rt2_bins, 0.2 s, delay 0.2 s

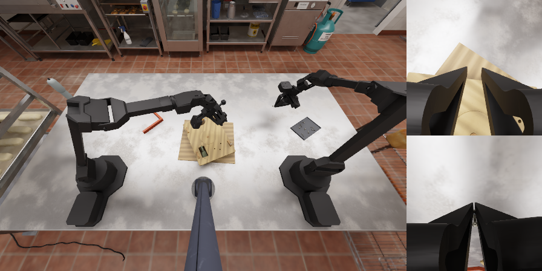R 445 -417 823, 3 42 -91, -99 -10 -8, 2. L 305 -98 888, 17 -55 -82, -90 -43 10, 15. Head 0 60. Camera -93 0 1412, 50 0 -87, 0 -100 0

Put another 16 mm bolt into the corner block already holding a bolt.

0 134 159 131 146 132 129 255 156 143 138 119 133 147 197 128 128
